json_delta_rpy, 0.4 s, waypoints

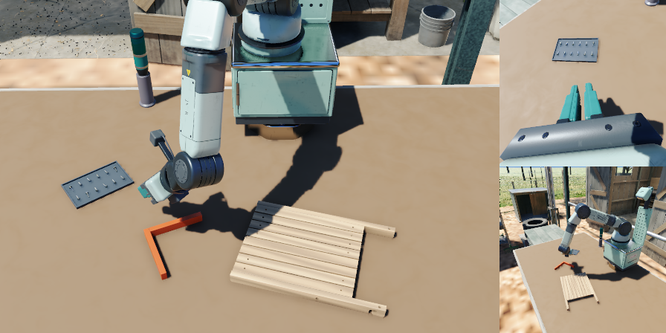R 364 -309 89, -46 -56 -68, -77 63 0, 12. Camera 1209 -91 915, -74 0 -67, 1 100 0

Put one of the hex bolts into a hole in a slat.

{"arm": {"position": {"x": -68.4, "y": -99.8, "z": -49.4}, "rotation": {"roll": -11.1, "pitch": 8.8, "yaw": -9.1}}}
